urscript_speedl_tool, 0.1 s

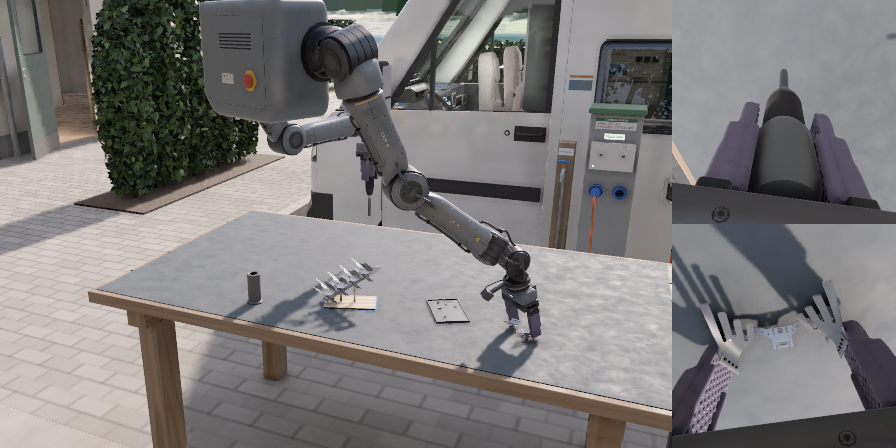R 501 796 1532, 25 96 10, -37 0 93, 83. L 113 530 2157, -1 100 0, -75 -1 -66, 37. Base. Camera 820, 0 31 95, 100 1 0

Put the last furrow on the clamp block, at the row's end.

speedl(in_tool([-0.015, 0.001, -0.080, 0.00, 0.00, 0.00]), a=5) # right
rq_move(55) # right
speedl(in_tool([0.000, 0.000, 0.000, 0.00, 0.00, 0.00]), a=5) # left
rq_move(255) # left
set_base([0.000, 0.000, 0.00])
